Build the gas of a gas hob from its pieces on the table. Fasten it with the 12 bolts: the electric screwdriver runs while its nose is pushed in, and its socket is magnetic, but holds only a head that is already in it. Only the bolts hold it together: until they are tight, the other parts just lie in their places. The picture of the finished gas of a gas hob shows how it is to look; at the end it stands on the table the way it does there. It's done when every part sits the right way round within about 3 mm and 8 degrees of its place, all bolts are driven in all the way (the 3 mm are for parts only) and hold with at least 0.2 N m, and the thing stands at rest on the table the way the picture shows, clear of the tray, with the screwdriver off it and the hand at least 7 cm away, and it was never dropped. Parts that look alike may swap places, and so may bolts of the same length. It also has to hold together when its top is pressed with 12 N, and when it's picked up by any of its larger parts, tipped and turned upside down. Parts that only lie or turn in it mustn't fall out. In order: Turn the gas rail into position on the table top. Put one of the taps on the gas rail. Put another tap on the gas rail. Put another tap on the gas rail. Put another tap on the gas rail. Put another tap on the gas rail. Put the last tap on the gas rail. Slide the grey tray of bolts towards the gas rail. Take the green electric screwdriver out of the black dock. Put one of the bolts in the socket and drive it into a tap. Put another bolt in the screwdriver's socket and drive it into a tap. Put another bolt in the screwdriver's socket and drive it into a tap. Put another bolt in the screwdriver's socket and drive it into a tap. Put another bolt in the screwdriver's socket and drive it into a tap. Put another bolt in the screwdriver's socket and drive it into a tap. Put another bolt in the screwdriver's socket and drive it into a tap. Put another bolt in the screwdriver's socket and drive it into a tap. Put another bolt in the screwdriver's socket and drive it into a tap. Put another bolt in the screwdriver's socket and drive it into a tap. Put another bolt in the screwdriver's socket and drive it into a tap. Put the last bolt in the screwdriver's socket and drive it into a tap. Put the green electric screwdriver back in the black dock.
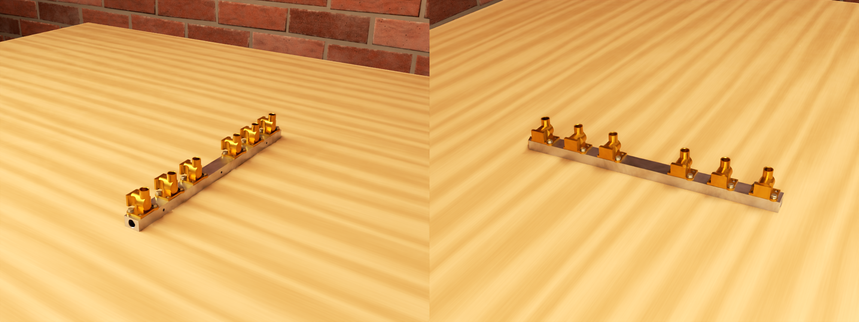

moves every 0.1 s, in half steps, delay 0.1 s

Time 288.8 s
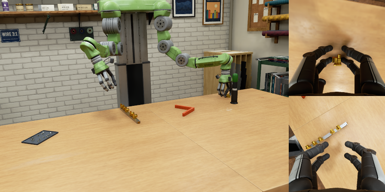C515 R451571595542591494486500401041t519471646i518529646m482528647r482471647e438524675 L641616690501600497589500546020t519518646i518482647m482481647r482519647e570554726

Lt500496500i500505500m500499499
Lt500496500i500505500
Lt500496500i500505500
Lt500496500i500505500
Lt500496500i500505500m500499500
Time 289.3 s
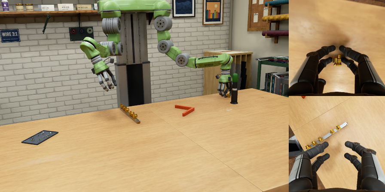C515 R451571595542591494486500401041t519471646i518529646m482528647r482471647e438524675 L641616690501600497589500546007t519512646i518489647m482481646r482521647e570554726

Lt500496501i500505500
Lt500496501
Lt500497500i500501500r500498500
Lt500495497i500508496m500507498r500491497
Lt500489494i500517492m500516495r500482494
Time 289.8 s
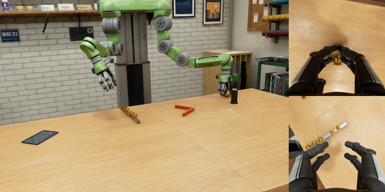C515 R451571595542591494486500401041t519471646i518529646m482528647r482471647e438524675 L641616690501600497589500546000t519507647i518493647m482480646r482520647e570554726

Lt500484492i500525487m500524491r500475490
Lt500483491i500526485m500525489r500475489
hold
hold
hold
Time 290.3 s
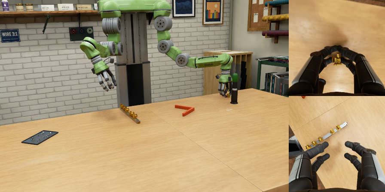C515 R451571595542591494486500401041t519471646i518529646m482528647r482471647e438524675 L641616690501600497589500546000t519506646i518496647m482483646r482516646e570554726

Lm500524490
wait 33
L500486500
L500466500
L501450498495490502500
L500446500487474506500
L497458501477454510500
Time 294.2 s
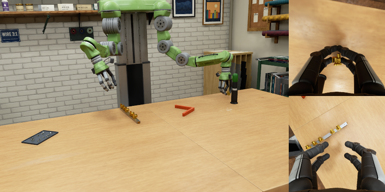C515 R451571595542591494486500401041t519471646i518529646m482528647r482471647e438524675 L641609689501600494586502550000t519506646i518496647m482483646r482516646e571551727

L495478502466436515500
L492494503460426519500e483512532
Re501494498 L493498506460424521500
L492498503460426525500e473516530
L493496502461428530500
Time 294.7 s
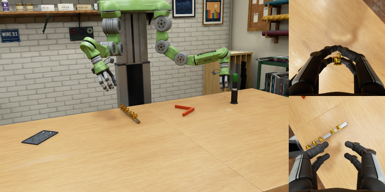C515 R451571595542591494486500401041t519471646i518529646m482528647r482471647e438523675 L640605689499594467547530583000t519506646i518496647m482483646r482516646e567552733

L490502503461430534500
L494496504460432538500
L492498503460438542500
L493498502459442544500
L491500501460446549500
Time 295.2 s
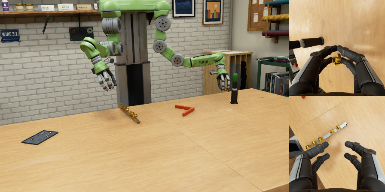C515 R451571595542591494486500401041t519471646i518529646m482528647r482471647e438523675 L639604689502577436478563575000t519506646i518496647m482483646r482516646e561555739

L493498502459448555500
L493500502457452561500
L491500501456456562500
L491500501456462564500
L492500499454466568500
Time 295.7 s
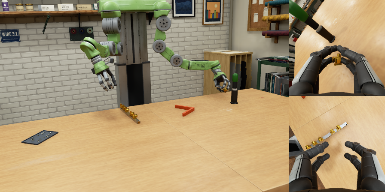C515 R451571595542591494486500401041t519471646i518529646m482528647r482471647e438524675 L637603688504549413421555527000t519506646i518496647m482483646r482516646e559556743

L494500500458470565500
L495500502462474560500
L495510502469480546500
L496522500480488529500
L496530500490494513500
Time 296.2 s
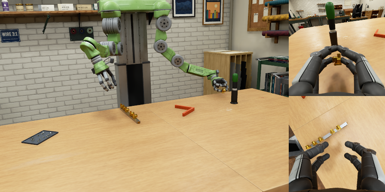C515 R451571595542591494486500401041t519471646i518529646m482528647r482471647e438524675 L636604687509519402401507492000t519506646i518496647m482483646r482516646e561557744

L496534499496498505500
L497532501
L498524506
L498516510
L498510512
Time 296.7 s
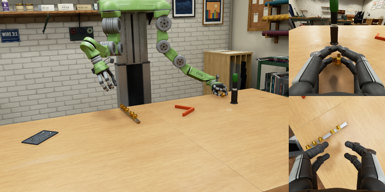C515 R451571595542591494486500401041t519471646i518529646m482528647r482471647e438524675 L635611687511515402401500489000t519506646i518496647m482483646r482516646e565558745

L498508510
hold
Lt500488493i500519489m500519492r500480491
Lt500504498i500500496m500505497r500494497
Lt500520500i500480500m500490500r500510500
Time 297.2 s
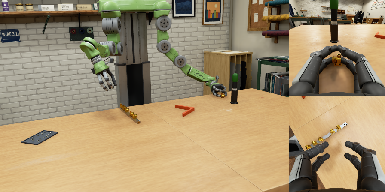C515 R451571595542591494486500401041t519471646i518529646m482528647r482471647e438524675 L635613689511515402401500489000t519506646i518496647m482484646r482516646e566558745

Lt500523501i500474501m500486501r500514501
Lm500485501r500515501
Lm500491501r500509501
Li500495500m500497500r500503500
hold
